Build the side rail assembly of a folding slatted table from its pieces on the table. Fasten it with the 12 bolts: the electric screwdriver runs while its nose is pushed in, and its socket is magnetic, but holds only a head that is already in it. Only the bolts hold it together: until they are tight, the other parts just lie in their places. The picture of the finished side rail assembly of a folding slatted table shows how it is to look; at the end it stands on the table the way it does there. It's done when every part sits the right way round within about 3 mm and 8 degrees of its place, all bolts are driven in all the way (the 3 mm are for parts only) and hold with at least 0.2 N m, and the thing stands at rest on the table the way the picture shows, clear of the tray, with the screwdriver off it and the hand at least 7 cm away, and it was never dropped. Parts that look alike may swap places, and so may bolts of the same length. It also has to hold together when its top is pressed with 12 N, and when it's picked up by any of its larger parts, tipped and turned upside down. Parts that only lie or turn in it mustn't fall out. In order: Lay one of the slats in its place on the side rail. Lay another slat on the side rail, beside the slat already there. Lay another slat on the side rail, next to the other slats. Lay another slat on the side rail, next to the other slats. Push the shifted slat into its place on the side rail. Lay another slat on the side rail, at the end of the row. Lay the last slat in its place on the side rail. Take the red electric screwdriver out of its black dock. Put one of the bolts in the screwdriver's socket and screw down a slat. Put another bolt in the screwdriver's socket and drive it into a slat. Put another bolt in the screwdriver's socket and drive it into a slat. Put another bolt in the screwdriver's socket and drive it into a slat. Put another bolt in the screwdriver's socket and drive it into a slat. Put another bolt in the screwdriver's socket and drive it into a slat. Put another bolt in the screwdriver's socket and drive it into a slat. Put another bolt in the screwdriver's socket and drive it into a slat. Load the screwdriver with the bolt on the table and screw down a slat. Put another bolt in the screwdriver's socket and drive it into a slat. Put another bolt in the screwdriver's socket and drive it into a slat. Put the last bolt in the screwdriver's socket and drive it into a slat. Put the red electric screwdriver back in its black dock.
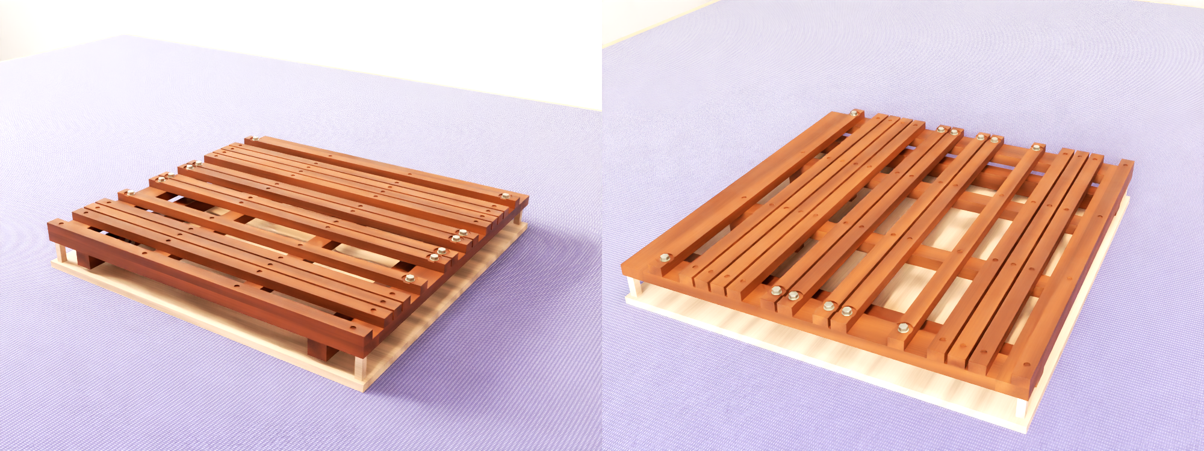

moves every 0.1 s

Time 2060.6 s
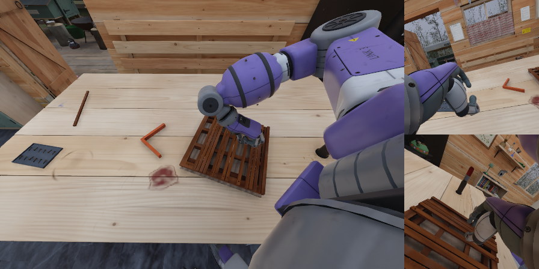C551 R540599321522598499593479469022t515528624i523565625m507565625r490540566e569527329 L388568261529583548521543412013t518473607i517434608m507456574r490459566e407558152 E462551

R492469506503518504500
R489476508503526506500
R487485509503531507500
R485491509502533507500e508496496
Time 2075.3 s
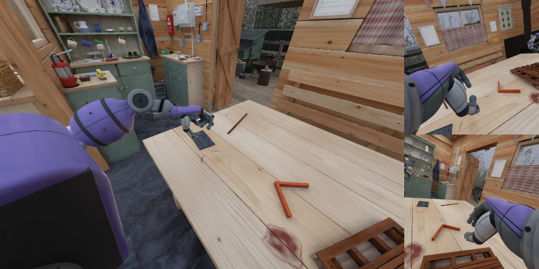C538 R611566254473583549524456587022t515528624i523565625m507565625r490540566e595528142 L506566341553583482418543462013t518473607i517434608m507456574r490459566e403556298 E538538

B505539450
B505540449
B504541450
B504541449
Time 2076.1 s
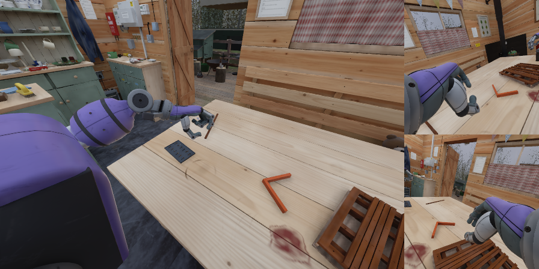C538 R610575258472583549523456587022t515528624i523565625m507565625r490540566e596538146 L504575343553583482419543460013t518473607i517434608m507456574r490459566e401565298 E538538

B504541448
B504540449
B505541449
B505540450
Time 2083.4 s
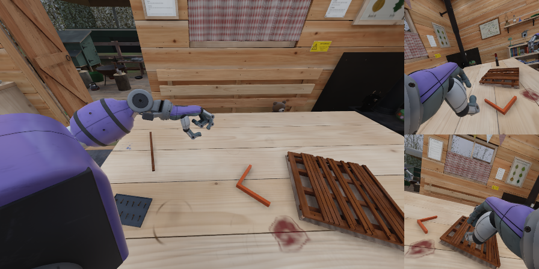C538 R612570259471583548521456588022t515528624i523565625m507565625r490540566e597533146 L503570343553583484420543459013t518473607i517434608m507456574r490459566e402561298 E538538

hold
hold
hold
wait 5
L493503504501500501500
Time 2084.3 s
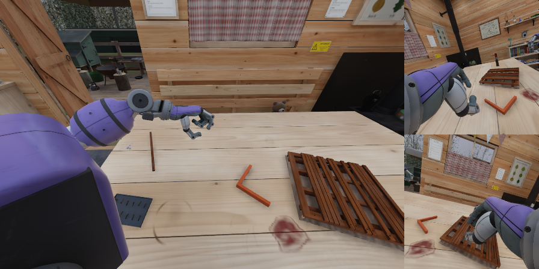C538 R612570259471583548521456588022t515528624i523565625m507565625r490540566e598533146 L503570343553583484420543459013t518473607i517434608m507456574r490459566e402561298 E538538

L485507509501500503500
L474513515502500506500
L466517521503501508500
L461520523504501509500
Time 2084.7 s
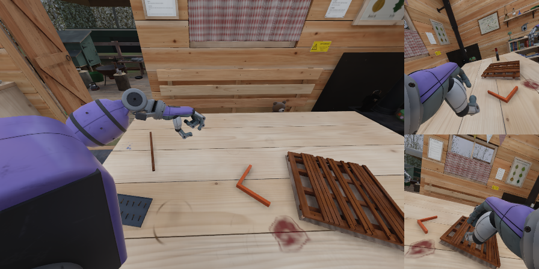C538 R612570259471583548521456588022t515528624i523565625m507565625r490540566e598533146 L493575349547587486417539460013t518473607i517434608m507456574r490459566e401562296 E538538

L458521524504501509500
L456521523504500509500
L456520523504500510500
L456520523504501510500e497492501
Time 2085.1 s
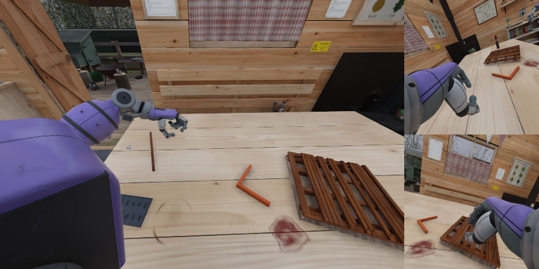C538 R612570259471583548521456588022t515528624i523565625m507565625r490540566e598533146 L475584358536593491412530462013t518473607i517434608m507456574r490459566e400563294 E538538

L457520524504501510500
L457522526504500510500
L458522527504500510500
L457521527504501510500
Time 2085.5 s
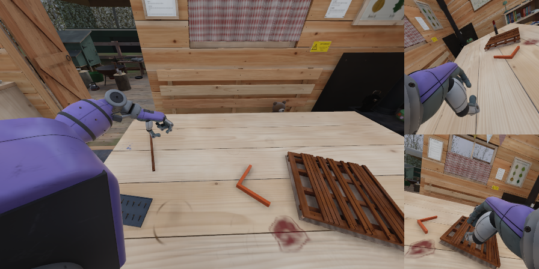C538 R612571259471583548521456588022t515528624i523565625m507565625r490540566e598533146 L456594369523597495409520465013t518473607i517434608m507456574r490459566e400559297 E538538

L457521526504501510500
L459522524504500509500
L462523522504500509500
L471528516503500507500
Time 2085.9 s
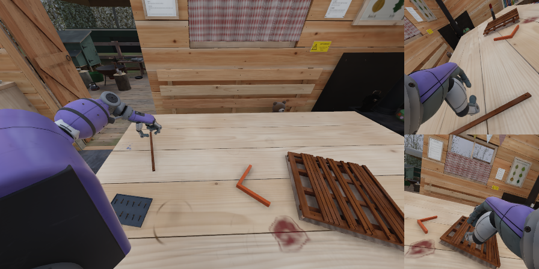C538 R612571259471583548521456588022t515528624i523565625m507565625r490540566e598533146 L438603379511599500406510467013t518473607i517434608m507456574r490459566e403556302 E538538

L481533510502500505500
L491535505e509511505
L497532502
L500527499
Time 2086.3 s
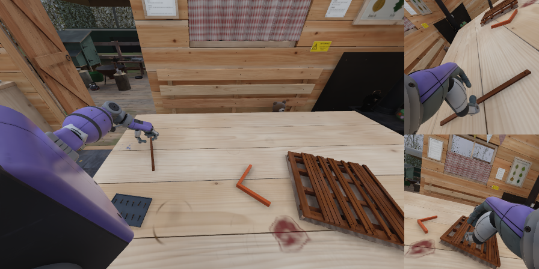C538 R613574255471583548522457587022t515528624i523565625m507565625r490540566e597537142 L434620379507600501406507468013t518473607i517434608m507456574r490459566e409564302 E538538

L501523499
L501515499
L501506500
hold
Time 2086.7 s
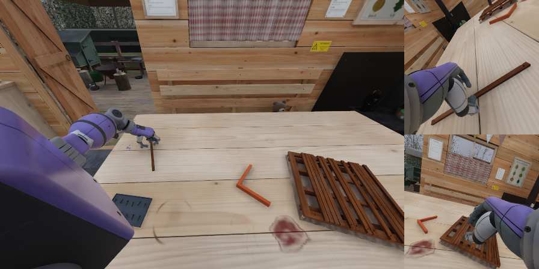C538 R613574255471583548522456587022t515528624i523565625m507565625r490540566e597537142 L435627378506600502406507468013t518473607i517434608m507456574r490459566e411567302 E538538

hold
hold
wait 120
L499502500
L499505500
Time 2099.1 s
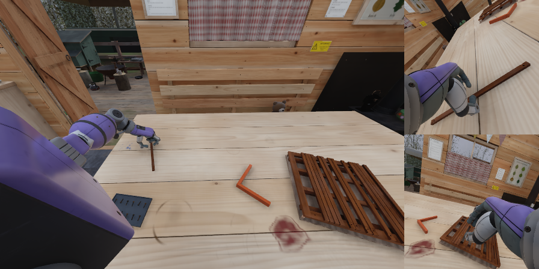C538 R613574255471583548522456587022t515528624i523565625m507565625r490540566e597537142 L434627379506600502406507468013t518473607i517434608m507456574r490459566e411567302 E538538

L500506500
L500506500
L500506500
L499506500
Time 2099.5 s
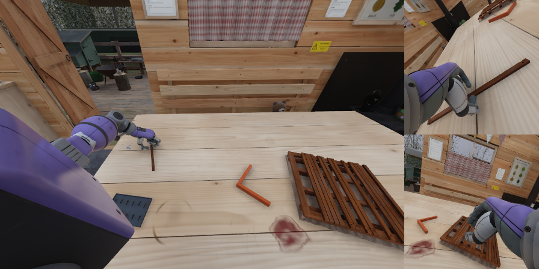C538 R613574255471583548522456587022t515528624i523565625m507565625r490540566e597537142 L435630378507600502406507468013t518473607i517434608m507456574r490459566e412568302 E538538

L499506501
L500498500
hold
hold
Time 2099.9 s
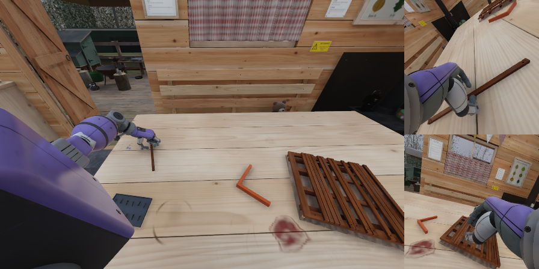C538 R613574255471583548522456587022t515528624i523565625m507565625r490540566e597537142 L434629378506600502406507468013t518473607i517434608m507456574r490459566e412568302 E538538

hold
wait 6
L500501500
L500504500
L500506500
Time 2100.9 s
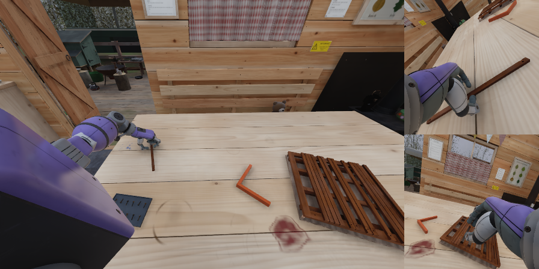C538 R613574255471583548522456587022t515528624i523565625m507565625r490540566e597537142 L434631379507600502406507467013t518473607i517434608m507456574r490459566e413569303 E538538

L500506499
L499506499
L499506500
L500506501
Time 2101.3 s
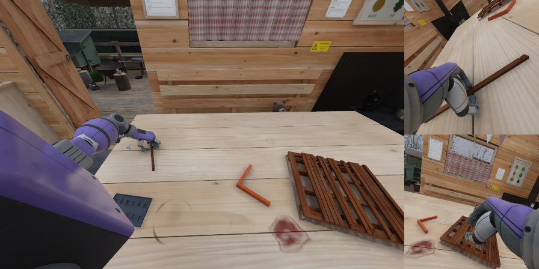C538 R613574255471583548522456587022t515528624i523565625m507565625r490540566e598537142 L434633378507600502406507467013t518473606i517434608m507456574r490459566e414570303 E538538

L500500500t499500500
hold
hold
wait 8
Lt500499500i500502499
